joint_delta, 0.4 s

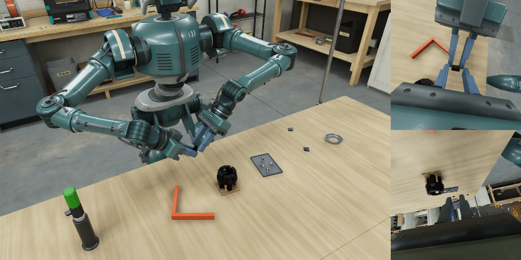R joints 63 57 -74 104 115 -55 121, 440 -116 136, 0 77 -64, -100 0 0, 18. L joints 84 22 -93 97 -84 48 -20, 439 -89 153, 0 -64 -77, -100 0 1, 32. Torso joints 355. Base. Camera 1119 -418 721, -75 35 -56, 46 89 -5

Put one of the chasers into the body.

R500500500500500500500492 L497496498497496497502500
